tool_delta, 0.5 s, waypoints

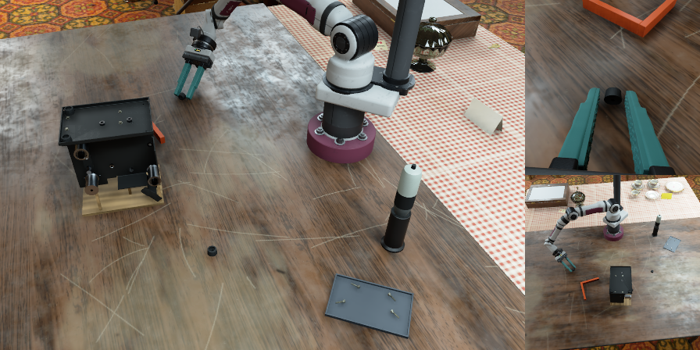R -216 780 1237, -34 57 -75, -91 1 42, 28. Camera 795, 1 66 75, 100 -1 0

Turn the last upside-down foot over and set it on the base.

R503500502500473500495
